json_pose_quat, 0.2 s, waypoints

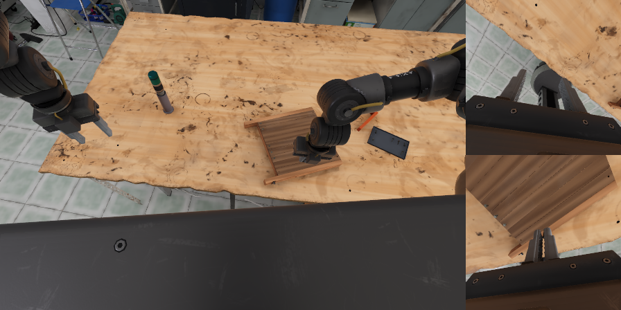R 384 -266 107, 10 -5 -99, -22 -98 2, 6. L 419 351 268, 0 0 -100, 26 -96 0, 60. Base. Camera 112 -3 729, 44 -3 -90, -6 -100 0
{"right": {"position": [0.384, -0.266, 0.107], "rotation": [0.018, 0.992, -0.110, 0.053], "gripper": 0.006}, "left": {"position": [0.419, 0.351, 0.268], "rotation": [0.002, -0.991, -0.134, 0.001], "gripper": 0.060}, "base": [0.000, 0.000, 0.000]}

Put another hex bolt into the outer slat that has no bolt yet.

{"right": {"position": [0.369, -0.220, 0.089], "rotation": [0.002, 0.995, -0.097, 0.008], "gripper": 0.000}, "left": {"position": [0.419, 0.350, 0.269]}}
